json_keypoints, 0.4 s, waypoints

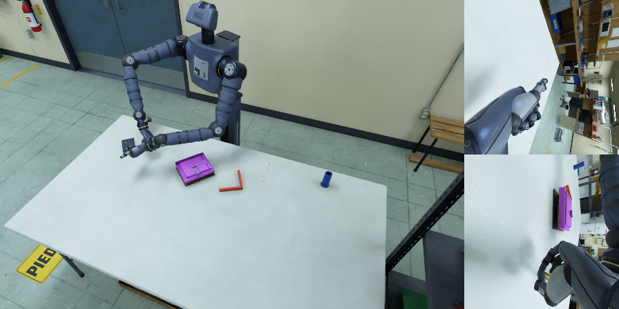R 566 -33 810, 58 9 -81, -36 92 -15, 0, tips 18 38 106, 19 51 107, 7 45 63, -10 43 56, -22 42 51. L 699 -30 949, 43 -89 18, -70 -20 69, 0, tips 65 -95 80, 22 -32 66, 5 -29 63, -11 -29 63, -28 -38 72. Base. Camera 1104 1195 2042, -51 -49 -71, -69 72 0
{"right": {"points": [496.9, -44.2, 906.8, 570.0, -42.4, 811.1, 562.8, -24.0, 808.1], "thumb": [18.5, 38.3, 106.4], "index": [19.3, 50.9, 107.4], "middle": [6.8, 44.7, 62.8], "ring": [-10.0, 42.8, 56.1], "little": [-22.0, 42.1, 50.9]}, "left": {"points": [647.3, 76.6, 927.5, 691.8, -31.7, 955.4, 705.8, -27.7, 941.6], "thumb": [65.2, -95.3, 79.6], "index": [22.0, -31.6, 65.7], "middle": [4.9, -28.9, 62.6], "ring": [-11.4, -29.1, 63.2], "little": [-27.8, -38.4, 71.5]}, "base": [0.0, 0.0, 0.000]}

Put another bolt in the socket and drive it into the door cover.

{"right": {"points": [488.7, -13.6, 899.0, 568.6, -44.6, 814.4, 565.8, -26.1, 807.3], "thumb": [17.8, 42.7, 104.0], "index": [20.1, 46.6, 104.8], "middle": [6.7, 43.9, 63.5], "ring": [-10.2, 43.0, 56.0], "little": [-21.7, 42.1, 51.0]}, "left": {"points": [646.4, 76.3, 927.9, 691.6, -31.9, 955.6, 705.4, -27.8, 941.7], "thumb": [63.4, -96.4, 79.7], "index": [21.8, -35.0, 62.1], "middle": [5.6, -32.9, 58.0], "ring": [-11.5, -30.5, 59.2], "little": [-27.8, -38.3, 69.2]}}
